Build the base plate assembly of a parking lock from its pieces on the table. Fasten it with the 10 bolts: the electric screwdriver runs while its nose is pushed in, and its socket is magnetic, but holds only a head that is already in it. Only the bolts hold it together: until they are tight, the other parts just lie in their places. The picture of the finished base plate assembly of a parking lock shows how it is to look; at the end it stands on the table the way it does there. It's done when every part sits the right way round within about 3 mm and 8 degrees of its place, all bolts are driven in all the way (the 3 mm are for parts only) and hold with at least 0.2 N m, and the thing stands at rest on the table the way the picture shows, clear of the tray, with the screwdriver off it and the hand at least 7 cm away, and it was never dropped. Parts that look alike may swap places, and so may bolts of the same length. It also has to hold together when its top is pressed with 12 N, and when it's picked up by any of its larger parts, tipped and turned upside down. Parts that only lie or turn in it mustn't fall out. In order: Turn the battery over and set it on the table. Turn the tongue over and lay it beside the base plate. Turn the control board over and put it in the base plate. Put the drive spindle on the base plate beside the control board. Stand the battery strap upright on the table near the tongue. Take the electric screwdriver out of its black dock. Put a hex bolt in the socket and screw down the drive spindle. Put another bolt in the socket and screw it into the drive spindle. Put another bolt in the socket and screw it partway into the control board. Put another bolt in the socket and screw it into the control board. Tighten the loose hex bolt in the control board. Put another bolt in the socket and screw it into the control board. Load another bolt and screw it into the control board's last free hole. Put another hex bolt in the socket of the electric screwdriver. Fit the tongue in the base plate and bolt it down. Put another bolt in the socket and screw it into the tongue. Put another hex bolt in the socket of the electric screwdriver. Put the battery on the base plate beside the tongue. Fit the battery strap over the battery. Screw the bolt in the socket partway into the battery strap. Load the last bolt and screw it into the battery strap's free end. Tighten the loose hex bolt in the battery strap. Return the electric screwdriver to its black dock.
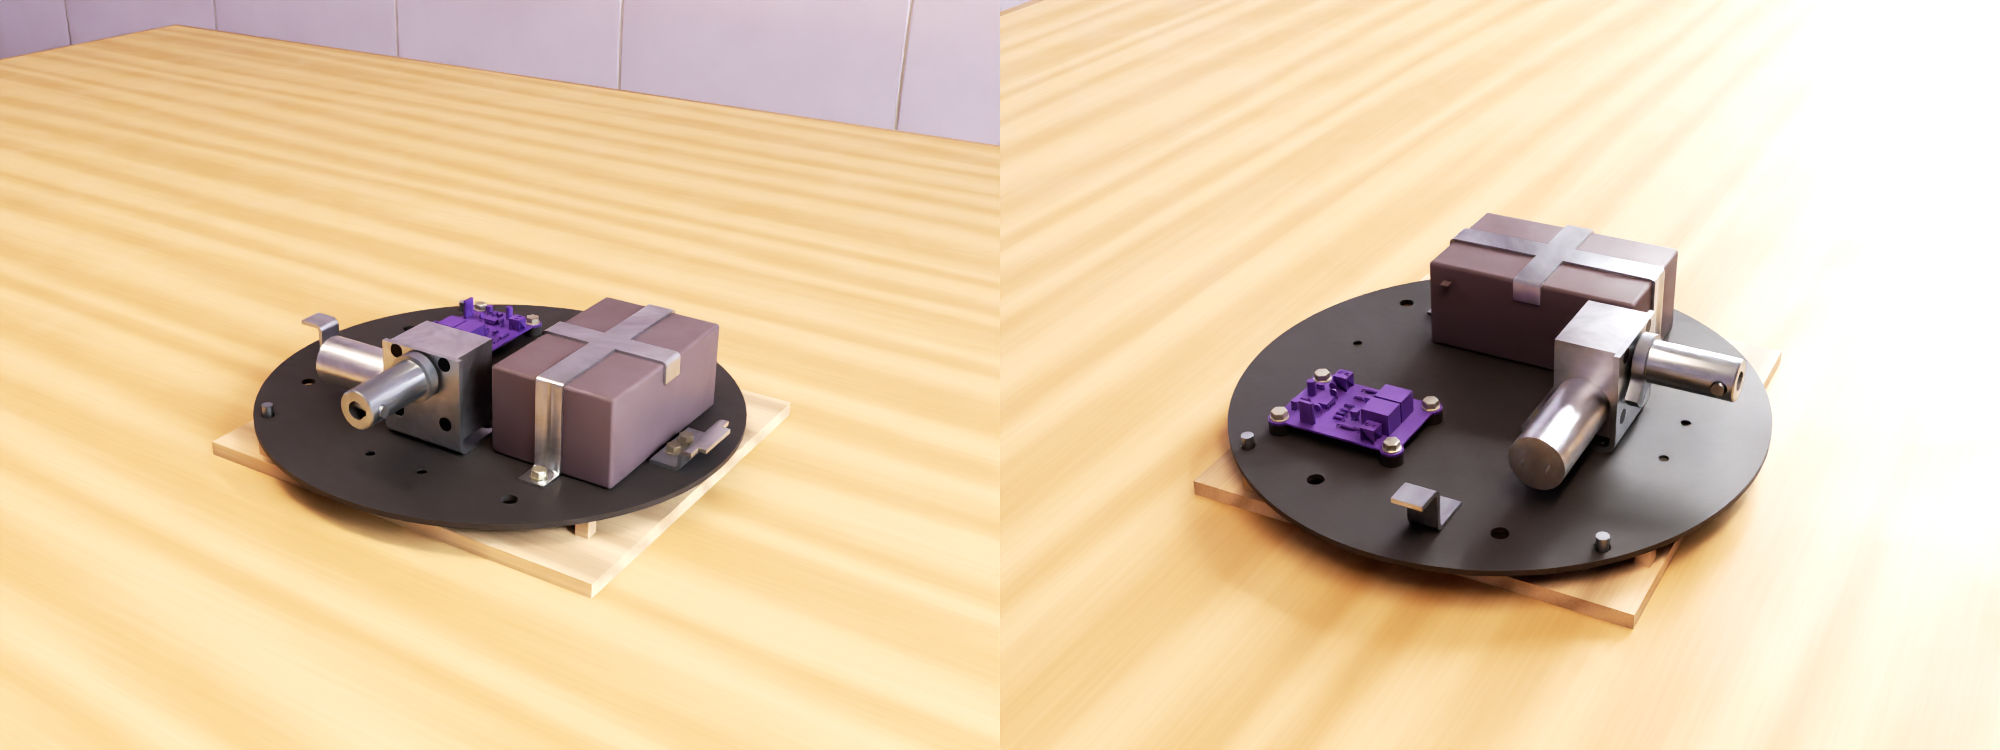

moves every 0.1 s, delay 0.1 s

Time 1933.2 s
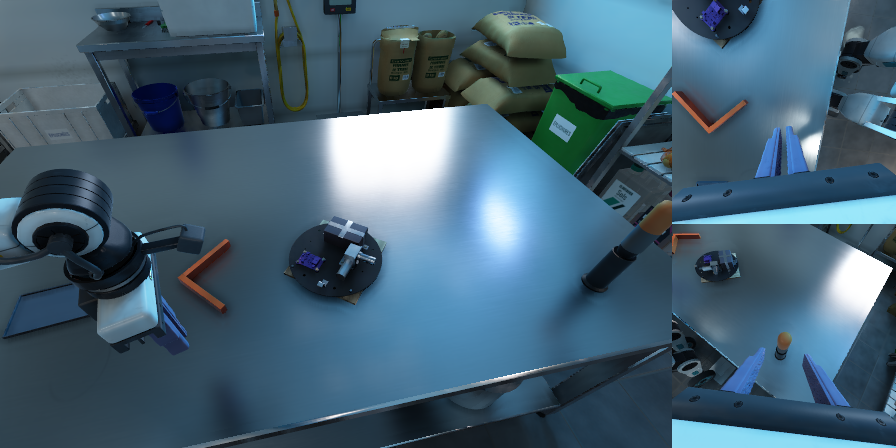C545 R645577337468587538576500565070e633531245 L441614301501600500546500411010e373552266 E503545

done
